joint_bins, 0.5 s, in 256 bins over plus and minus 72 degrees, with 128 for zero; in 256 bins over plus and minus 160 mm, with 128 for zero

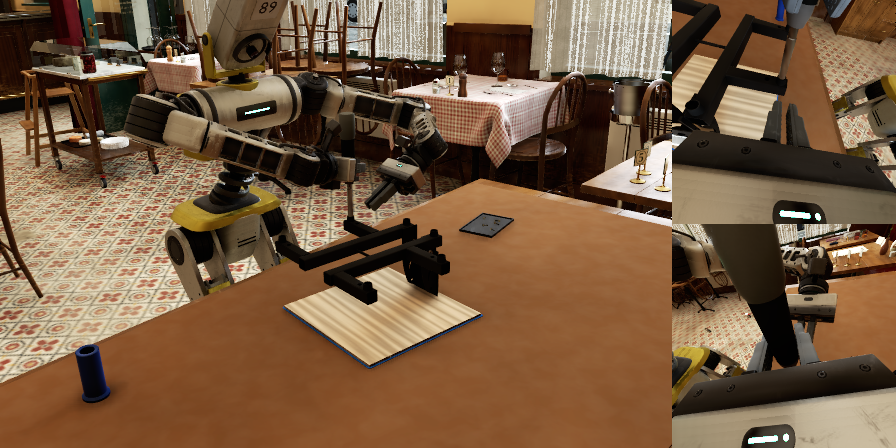R joints 108 33 -122 100 15 44 -110, 390 43 278, -27 93 -26, 96 29 0, 29. L joints 60 57 -69 105 -52 59 -71, 397 96 179, -13 -86 -50, -99 15 0, 8. Torso joints 383. Base. Camera 1385 -926 690, -69 63 -37, 69 73 -4

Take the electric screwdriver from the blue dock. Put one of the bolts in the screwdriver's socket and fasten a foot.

126 128 128 127 127 128 127 0 130 140 128 127 124 139 129 21 128 128 128 128
